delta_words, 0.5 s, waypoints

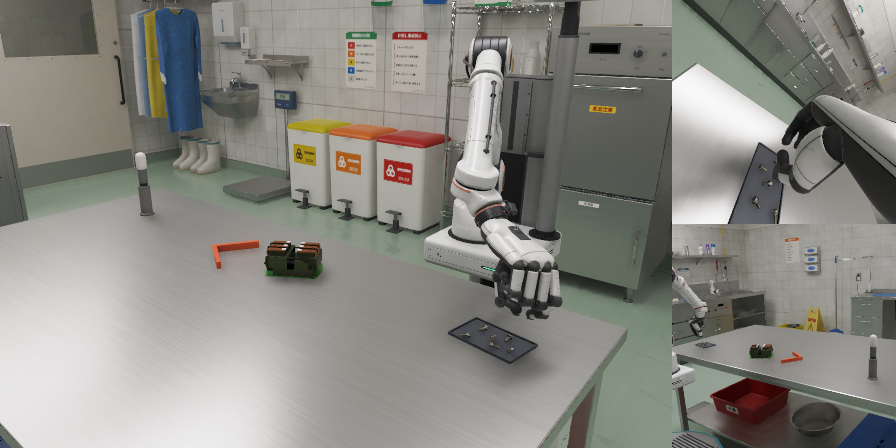R 359 536 985, -9 97 -23, 59 -14 -79, 1, tips 24 50 155, 26 84 157, 9 61 105, -14 57 94, -30 56 85. Base. Camera 598, 0 33 95, 100 1 0

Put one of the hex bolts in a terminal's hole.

R left 22 down 36 away 10 tipaway 8 ccw 2 tipleft 1 close 1t500499500i500500500m500500500r500500500l500500500 B500500500
